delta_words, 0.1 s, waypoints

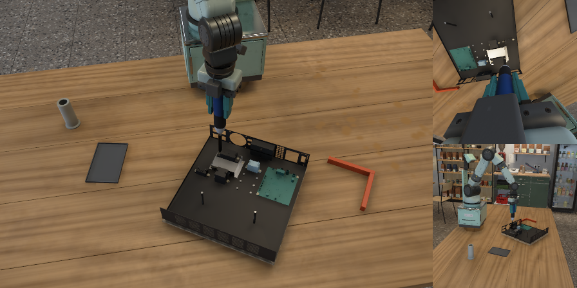R -6 669 678, -2 100 -3, -92 -1 40, 32. Camera 892, -2 76 64, 100 2 0

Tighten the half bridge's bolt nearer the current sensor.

R left 3 up 1 near 3 tipaway 0 close 10
